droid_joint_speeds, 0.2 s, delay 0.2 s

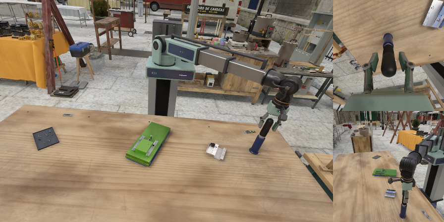R joints -43 91 162 162 0 -91 59, 618 534 183, -1 -1 -100, -27 -96 1, 54. Torso joints 670. Base. Camera 1270 -1 686, -82 3 -57, -1 100 8

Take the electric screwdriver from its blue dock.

[0.00, 0.00, 0.000, 0.000, 0.00, 0.00, 0.00, 0.44, 0.000, 0.000, 0.000, 0.00]
